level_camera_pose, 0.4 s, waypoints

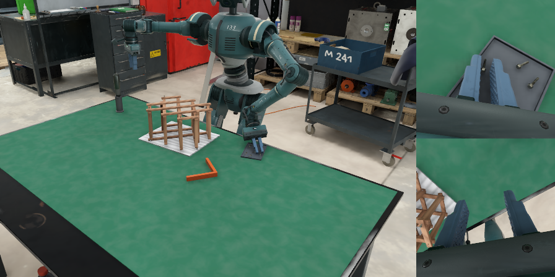R -394 520 1908, -1 100 0, -49 0 87, 46. L 243 802 1492, 17 58 -80, -99 13 -11, 13. Base. Camera 821, 0 44 90, 100 -1 0
R401630727499600500451500587046 L561700623517558420401513489013 B500500500

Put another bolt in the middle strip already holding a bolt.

L561701623517558420401513489000
